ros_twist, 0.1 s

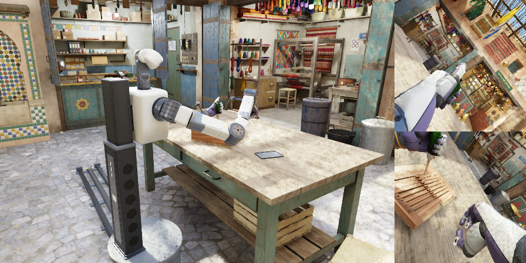R 661 -220 173, 0 0 -100, 82 57 0, 1, tips 17 35 106, 18 59 108, 6 43 74, -10 40 66, -21 39 60. L 721 41 237, 58 -78 23, -76 -62 -18, 0, tips 67 -94 79, 21 -45 87, 5 -37 79, -11 -34 75, -28 -43 77. Base. Camera -670 -1299 609, 62 73 -28, 76 -64 -1

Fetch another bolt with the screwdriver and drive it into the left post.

right_twist: {linear: {x: 0.000, y: 0.000, z: 0.000}, angular: {x: 0.00, y: 0.00, z: 0.00}}
right_gripper: {position: 0.001}
right_thumb: {thumb_x: 0.000, thumb_y: 0.000, thumb_z: 0.000}
right_index: {index_x: 0.000, index_y: 0.000, index_z: 0.000}
right_middle: {middle_x: 0.000, middle_y: 0.000, middle_z: 0.000}
right_ring: {ring_x: 0.000, ring_y: 0.000, ring_z: 0.000}
right_little: {little_x: 0.000, little_y: 0.000, little_z: 0.000}
left_twist: {linear: {x: -0.208, y: -0.113, z: 0.009}, angular: {x: 0.00, y: 0.00, z: 0.00}}
left_gripper: {position: 0.000}
left_thumb: {thumb_x: 0.000, thumb_y: 0.000, thumb_z: 0.000}
left_index: {index_x: 0.000, index_y: 0.000, index_z: 0.000}
left_middle: {middle_x: 0.000, middle_y: 0.000, middle_z: 0.000}
left_ring: {ring_x: 0.000, ring_y: 0.000, ring_z: 0.000}
left_little: {little_x: 0.000, little_y: 0.000, little_z: 0.000}
cmd_vel: {linear: {x: 0.000, y: 0.000}, angular: {z: 0.00}}
